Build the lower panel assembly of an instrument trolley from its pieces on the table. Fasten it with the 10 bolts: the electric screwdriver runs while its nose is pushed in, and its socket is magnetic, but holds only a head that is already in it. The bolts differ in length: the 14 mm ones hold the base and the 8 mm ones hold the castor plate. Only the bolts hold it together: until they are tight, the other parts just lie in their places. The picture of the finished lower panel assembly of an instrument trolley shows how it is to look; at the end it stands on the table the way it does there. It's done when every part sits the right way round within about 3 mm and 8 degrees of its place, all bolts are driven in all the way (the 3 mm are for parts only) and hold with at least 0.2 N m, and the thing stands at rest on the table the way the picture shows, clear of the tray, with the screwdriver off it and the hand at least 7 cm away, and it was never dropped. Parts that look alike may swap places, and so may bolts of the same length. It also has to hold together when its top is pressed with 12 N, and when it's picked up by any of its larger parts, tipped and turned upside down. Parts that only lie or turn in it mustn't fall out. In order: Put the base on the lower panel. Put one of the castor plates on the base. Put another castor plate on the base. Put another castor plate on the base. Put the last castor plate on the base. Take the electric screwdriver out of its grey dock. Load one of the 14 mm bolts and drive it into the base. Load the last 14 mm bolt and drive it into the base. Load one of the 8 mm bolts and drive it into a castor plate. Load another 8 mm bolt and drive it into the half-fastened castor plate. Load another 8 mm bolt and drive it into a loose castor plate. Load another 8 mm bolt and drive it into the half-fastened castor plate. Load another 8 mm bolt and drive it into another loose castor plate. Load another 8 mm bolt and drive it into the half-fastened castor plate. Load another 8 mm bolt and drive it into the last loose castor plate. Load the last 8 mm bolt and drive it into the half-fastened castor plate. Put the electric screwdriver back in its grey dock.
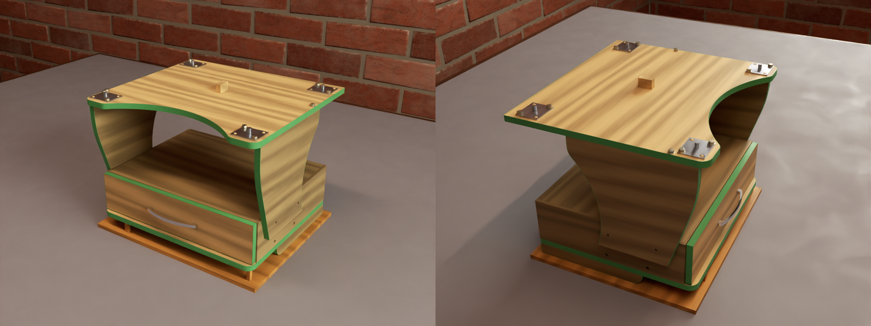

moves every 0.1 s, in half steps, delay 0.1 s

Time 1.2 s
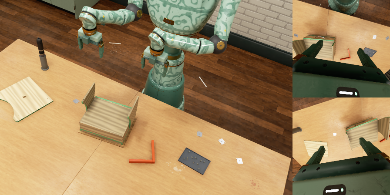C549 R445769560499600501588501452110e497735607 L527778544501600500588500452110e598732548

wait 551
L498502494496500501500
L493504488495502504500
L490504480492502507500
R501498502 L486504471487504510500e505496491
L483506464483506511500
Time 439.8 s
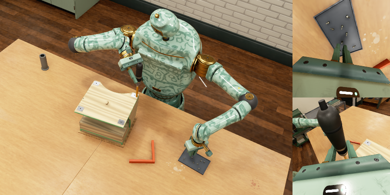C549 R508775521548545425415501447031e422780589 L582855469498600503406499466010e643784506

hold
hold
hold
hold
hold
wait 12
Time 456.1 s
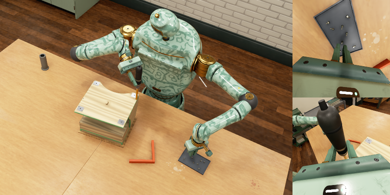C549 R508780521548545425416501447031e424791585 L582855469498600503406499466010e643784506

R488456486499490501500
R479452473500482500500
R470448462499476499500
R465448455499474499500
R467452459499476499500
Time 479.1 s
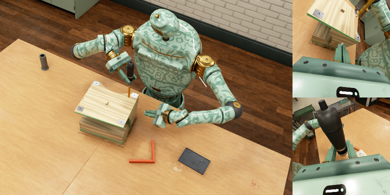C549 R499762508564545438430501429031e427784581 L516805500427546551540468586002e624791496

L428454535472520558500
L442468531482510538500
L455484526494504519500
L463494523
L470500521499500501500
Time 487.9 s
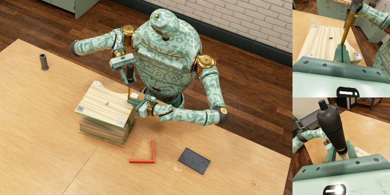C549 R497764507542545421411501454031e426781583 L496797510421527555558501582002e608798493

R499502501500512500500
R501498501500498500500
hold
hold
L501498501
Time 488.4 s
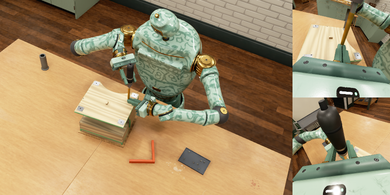C549 R497764507539545420410502457031e426780583 L496797511421527555558501582001e608798493

hold
hold
hold
hold
hold
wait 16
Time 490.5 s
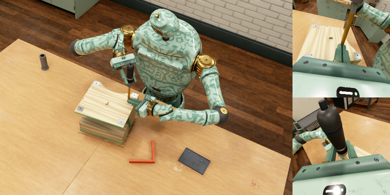C549 R497764507539545420410502457031e426780583 L496797510421527555558501582002e608798493

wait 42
R503496503500498500500 L501498501500500500514
L501498501500500500508
hold
L500500503
hold
R500498503
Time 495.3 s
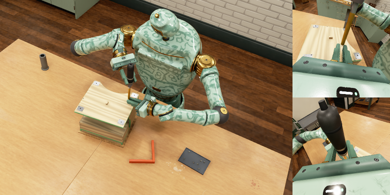C549 R498764507540545420410502456031e426780583 L496797511421527555558501582009e608798493

L503498500
L508494497
L519490488
L536488478
L548492471503498494500
L551500471508496485500
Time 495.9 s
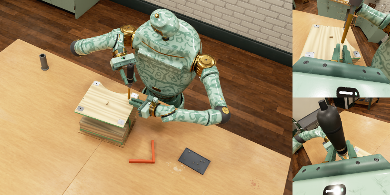C549 R497764507540545420410502456031e426780583 L500796508421527555558501582009e612797493

R499498499 L554514470517490469500
R495500493 L565538467528480448500
R492506479 L575554462536470433500
R481514456500498500500 L580558459539464427500
R470520432500496500500 L583558456537458426500
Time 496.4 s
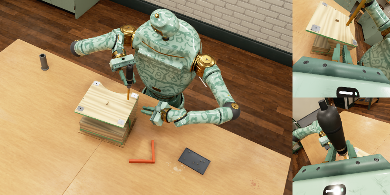C549 R496765504540545420410502456031e426780582 L516802499426544551540467586009e623791495

R462524420499494499500 L586556456534450426500
R467524427497496500500 L588556456532444426500
R478522450 L588556456529442429500e528468514
R486522474 L588556456523438432500
R494520492 L589558459519432434500
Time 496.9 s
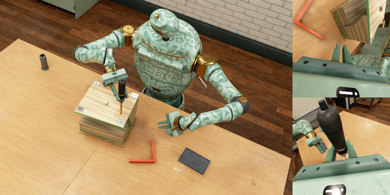C549 R489772487543545422412501453031e429786578 L538817486444573539468437570009e632783499

R499516499500498500500 L589560459515428438500
R501510501 L587558452510426441500
R501504501 L587558449507424444500
L587556452502420448500
L587554455496418451500
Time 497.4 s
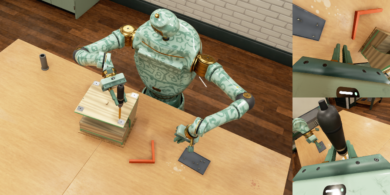C549 R488776485543545422412501452031e429789578 L560833473469593522408465518009e638781502

L584550455492420455500
L574546459488430462500
L555544469489448474500
L536542481492468485500e500504500
L517542493495486493500
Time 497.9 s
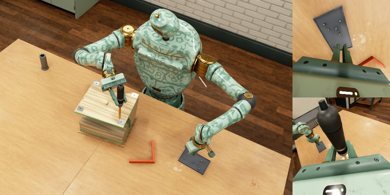C549 R488776485543545422412501452031e429789578 L580847462495600504410497456009e641782504

L504534501497496497500
L500522503
L500510503
hold
hold
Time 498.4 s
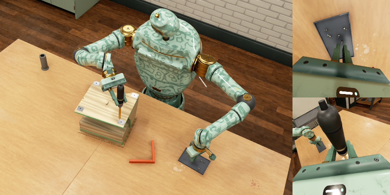C549 R488776485543545422412501452031e429789578 L582854461498600502413499450009e640784504

hold
L500498500
hold
hold
hold
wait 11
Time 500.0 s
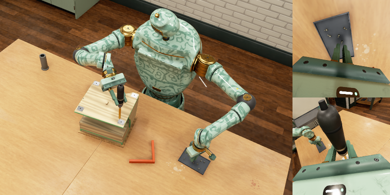C549 R488776485543545422412501452031e429789578 L582854461498600502413499450009e640784504

hold
hold
hold
hold
hold
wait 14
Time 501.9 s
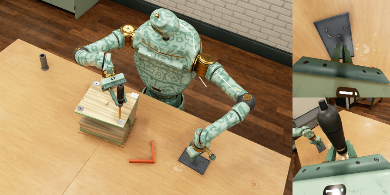C549 R488776485543545422412501452031e429789578 L582854461498600502413499450009e640784504

hold
hold
hold
hold
hold
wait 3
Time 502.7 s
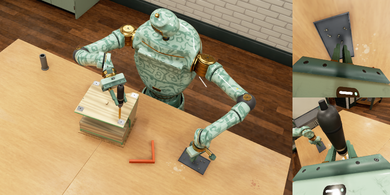C549 R488776485543545422412501452031e429789578 L582854461498600502413499450009e640784504

hold
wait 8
R500498503
R499500504
R499504504
R499506504
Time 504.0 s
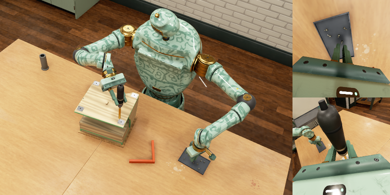C549 R488776485543545422412501452031e429789578 L582854461498600502413499450009e640784504

R500506503
hold
R500502503
hold
R500502503
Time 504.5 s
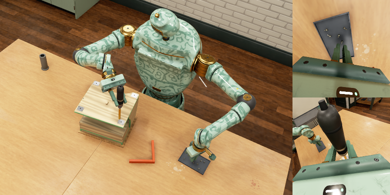C549 R487778485543545422412501452031e429790579 L582854461498600502413499450009e640784504

hold
R501500501
R501500501
R500502500
hold
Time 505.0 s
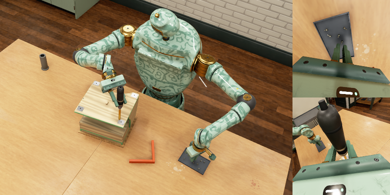C549 R488779485543545422412501452031e429791579 L582854461498600502413499450009e640784504

R499502501
R501498501
hold
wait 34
R499504501
R499506501
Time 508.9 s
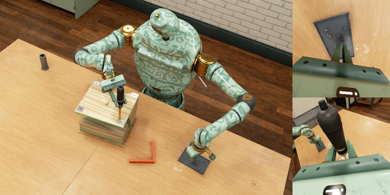C549 R488779485543545422412501452031e429791579 L582854461498600502413499450009e640784504

R500508500
R500508500
R500510500
hold
hold
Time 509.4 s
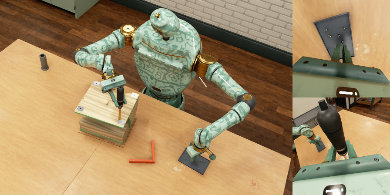C549 R488780486543545422412501452031e429792579 L583854462498600502413499450009e640784504

R501508499
R500510500
hold
hold
hold
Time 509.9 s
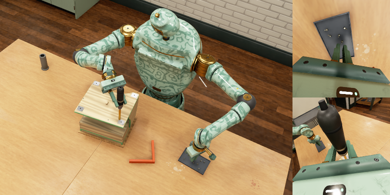C549 R488780486543544421412501452031e429792579 L583854462498600502413499450009e640784504

R501510499
hold
hold
R499510499
hold
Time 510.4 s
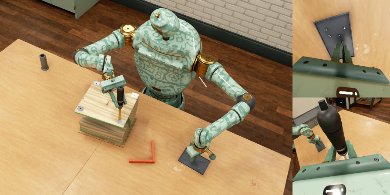C549 R488780486543544422412501452031e429792579 L583854462498600502413499450009e640784504

hold
R501510499
hold
hold
hold
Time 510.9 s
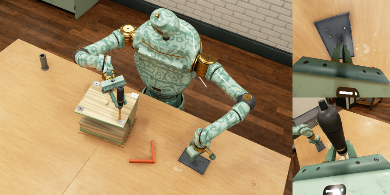C549 R488780486543544422412501452031e429792579 L583854462498600502413499450009e640784504

hold
R500510500
hold
hold
R500512497
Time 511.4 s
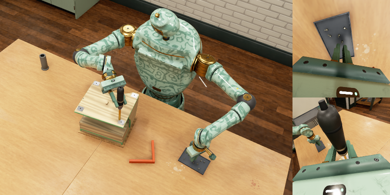C549 R488780486543544421412501452031e428793579 L583854462498600502413499450009e640784504

hold
hold
R501510499
hold
hold
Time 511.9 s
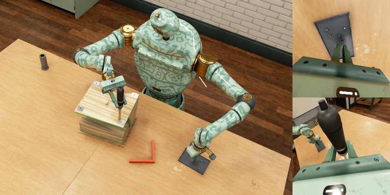C549 R488781486543544422412501452031e428793579 L583854462498600502413499450009e640784504

hold
R499510499
hold
hold
hold
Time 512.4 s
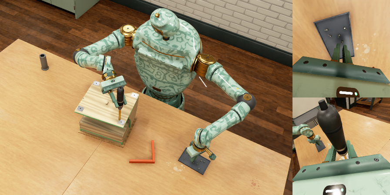C549 R488781486544544422413501451031e428793579 L583854462498600502413499450009e640784504

R501512499
hold
hold
hold
hold
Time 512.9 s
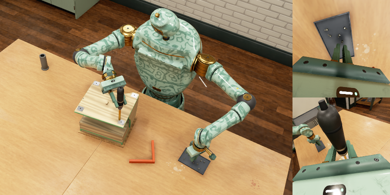C549 R488781486543544421412501452031e428793579 L583854462498600502413499450009e640784504

Re496494504
hold
hold
hold
hold
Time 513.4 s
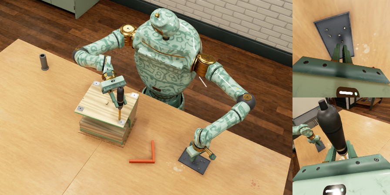C549 R488781486543544421412501452031e428792580 L583854462498600502413499450009e640784504

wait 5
R500508497
R500502497
R500488500
R503476506
R511464518500494500500
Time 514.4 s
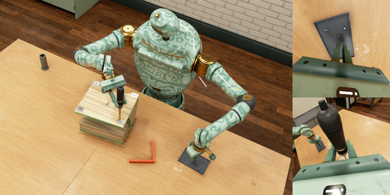C549 R488780485543545422412501452031e428790580 L583855461498600502413499450009e640784504

R519454536500486500500
R527452557500476500500
R533454573500470500500
R534454579500468500500
R532458575500470500500
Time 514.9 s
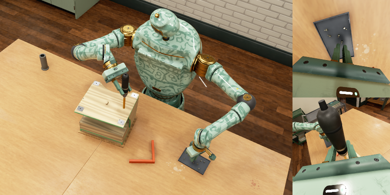C549 R494768498556545431422501437031e427785581 L582854461498600502413499450009e640784504

R524470554500478500500
R514482532500486500500
R506490514
hold
hold
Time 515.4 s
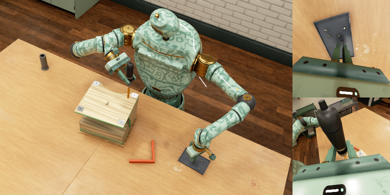C549 R498763508566546440432501427031e426783583 L582854461498600502413499450009e640784504

R499498501499500499500
hold
hold
R501498501
hold
hold
hold
R500498503
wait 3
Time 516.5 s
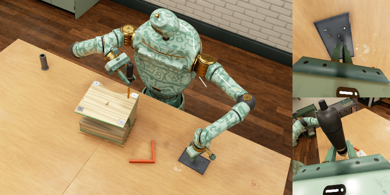C549 R498763508566545440432501427031e426784583 L582854461498600502413499450009e640784504

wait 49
L499500501500502500500
L499502501
L501506501
L501510501
L501512501
L500510500
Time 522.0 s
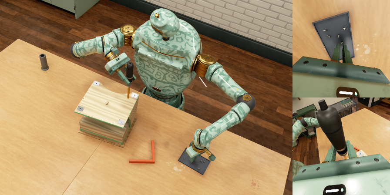C549 R498763508566545440432501427031e426784583 L582856461498600502413499451009e640784504

L500508500
L499508501
hold
L501502501
L501502501
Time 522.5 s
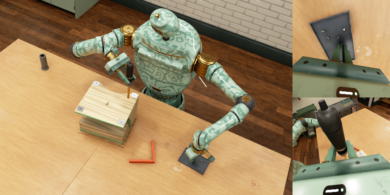C549 R498763508566545440432501427031e426784583 L582859461498600502413499451009e639785503

hold
L501498501
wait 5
L500500503500500500497
hold
L499498501499502499497
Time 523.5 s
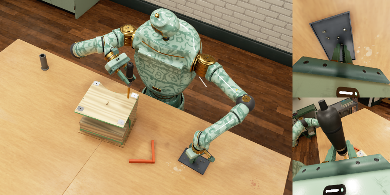C549 R498763508566545440432501427031e426784583 L582859461498600502413499451004e640786503

hold
L500498500500500500500
L501498501
L501498501500500500507
hold
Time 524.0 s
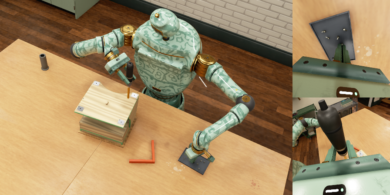C549 R498763508566545440432501427031e426784583 L582859461498600502413500451002e639786503

hold
hold
L500500503500500500507
hold
hold
L500498500
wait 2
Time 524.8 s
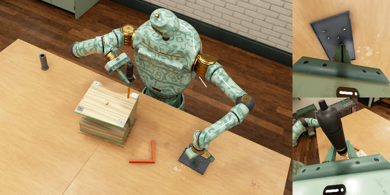C549 R498763508566545440432501427031e426784583 L582859462499600502413500452002e639786503

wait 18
L501498501499500501490
L501494501
L500486503
L499474501
L494464503501504501500
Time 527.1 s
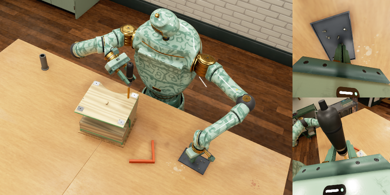C549 R498763508566545440432501427031e426784583 L582858462498600502413499452002e640785504

L484458512505516507500
L467458521506532514500
R502496504 L443454530508552524500
R504494504500502500500 L426452541510568533500
R503492503 L419450545509576541500
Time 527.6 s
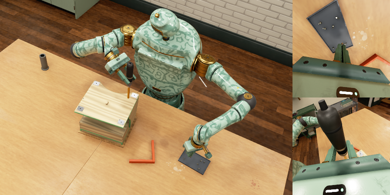C549 R498763508566545440432501427031e426784583 L575847465489599507404492472002e640783504

L417446547505578545500
L416444545498576550500
R502496504 L416442545496574553500
L416442545490572556500
L416442545487568559500e482504490
